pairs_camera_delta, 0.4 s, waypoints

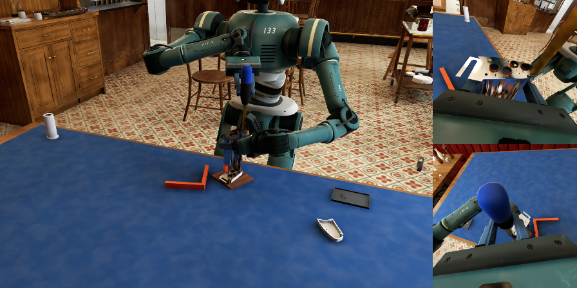R 92 -167 1151, 6 91 -40, -100 3 -8, 34. L 54 -6 1217, -59 -3 81, 78 -27 56, 75. Base. Camera 670, 1 -90 -44

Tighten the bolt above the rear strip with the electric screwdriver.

R: position x=-1 y=+1 z=+1 rotation rx=-0.2 ry=+0.1 rz=+0.0 grip=-34 | L: position x=+0 y=+0 z=+1 rotation rx=+0.2 ry=+0.0 rz=-0.1 grip=-3 | base forward=+0 left=+1 turn_left=+0.0
